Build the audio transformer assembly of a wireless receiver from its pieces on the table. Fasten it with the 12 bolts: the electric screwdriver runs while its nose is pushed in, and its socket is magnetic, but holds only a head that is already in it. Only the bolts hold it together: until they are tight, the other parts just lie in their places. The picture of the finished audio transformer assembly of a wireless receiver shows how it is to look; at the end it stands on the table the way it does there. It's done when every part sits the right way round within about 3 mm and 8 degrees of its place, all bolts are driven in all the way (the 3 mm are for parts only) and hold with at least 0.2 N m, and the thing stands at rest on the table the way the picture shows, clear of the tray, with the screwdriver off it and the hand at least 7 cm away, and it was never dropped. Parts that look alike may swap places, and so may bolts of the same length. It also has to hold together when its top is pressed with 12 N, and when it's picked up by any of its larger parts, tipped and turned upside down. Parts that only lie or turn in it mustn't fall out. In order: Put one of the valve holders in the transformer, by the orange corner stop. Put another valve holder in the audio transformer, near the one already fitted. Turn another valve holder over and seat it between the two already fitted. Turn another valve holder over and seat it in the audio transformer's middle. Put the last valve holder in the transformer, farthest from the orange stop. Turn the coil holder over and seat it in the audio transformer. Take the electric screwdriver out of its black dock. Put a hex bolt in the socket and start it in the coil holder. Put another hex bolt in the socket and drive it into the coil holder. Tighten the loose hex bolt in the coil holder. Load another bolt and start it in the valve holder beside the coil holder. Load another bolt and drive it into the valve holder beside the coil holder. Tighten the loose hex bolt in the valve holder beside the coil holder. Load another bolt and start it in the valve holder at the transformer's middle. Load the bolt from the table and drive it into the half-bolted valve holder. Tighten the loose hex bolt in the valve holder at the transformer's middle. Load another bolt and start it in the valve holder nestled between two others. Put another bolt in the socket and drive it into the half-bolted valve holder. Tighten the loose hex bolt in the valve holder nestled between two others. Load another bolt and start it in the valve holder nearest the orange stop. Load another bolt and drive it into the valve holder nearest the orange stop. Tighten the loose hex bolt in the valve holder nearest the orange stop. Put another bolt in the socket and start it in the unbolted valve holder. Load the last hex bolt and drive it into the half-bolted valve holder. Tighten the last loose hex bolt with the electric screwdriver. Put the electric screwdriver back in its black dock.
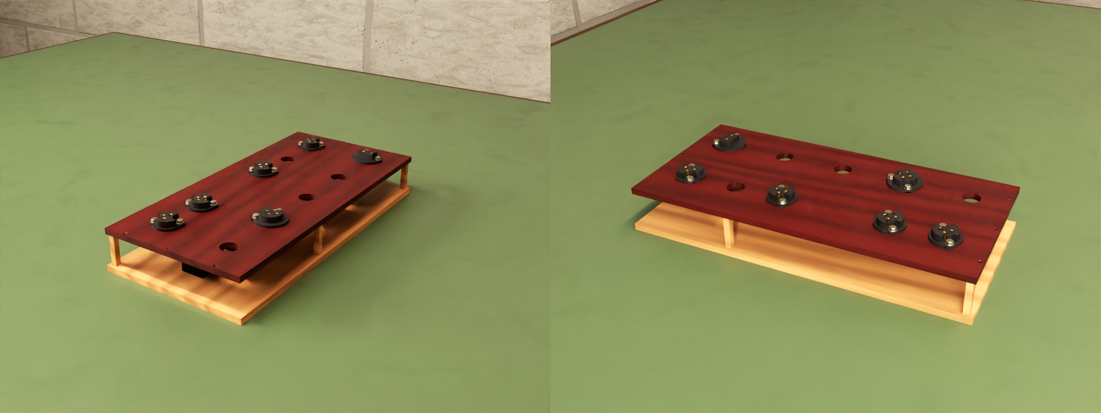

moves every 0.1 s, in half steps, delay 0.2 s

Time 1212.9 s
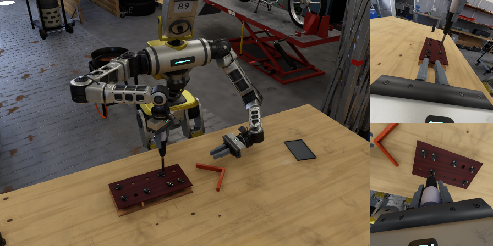C534 R475708526501600499442500418034e403653537 L525729535411519459458499591017e581715630

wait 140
R497494504
R489490501
R478486496
R461478488
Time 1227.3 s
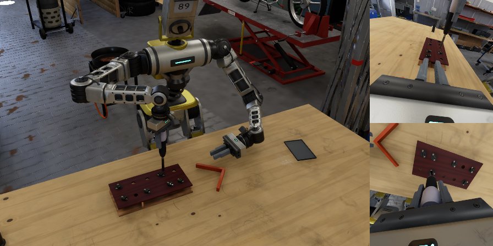C534 R475708526501600499442500418034e403653537 L525729535411519459458499591017e581715630

R446472482
R436468479
R432468476
R439470477
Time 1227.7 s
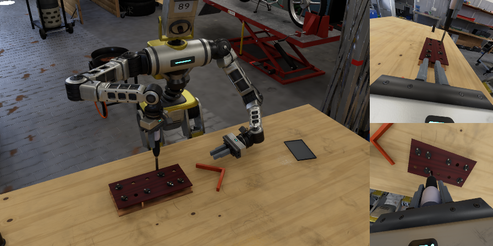C534 R468705523501600499442500418034e397653541 L525729535411519459458499591017e581715630

R451474482
R466480490
R479486495
R491492500
